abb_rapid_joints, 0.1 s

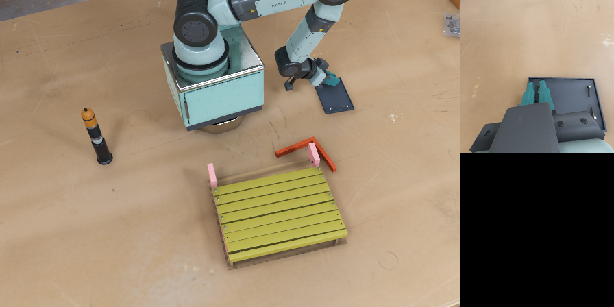R joints -69 68 10 136 -9 -71 -17, 34 397 31, -3 76 -64, 100 5 0, 12. Camera 1105 -281 1219, -60 17 -78, 33 94 -5
MoveAbsJ [-69.1,68.1,10.4,135.8,-8.9,-70.5,-17.4], vmax, fine, tool0;
g_MoveTo 12.0;

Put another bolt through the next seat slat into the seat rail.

MoveAbsJ [-69.2,68.9,10.3,135.3,-9.0,-70.7,-17.4], vmax, fine, tool0;
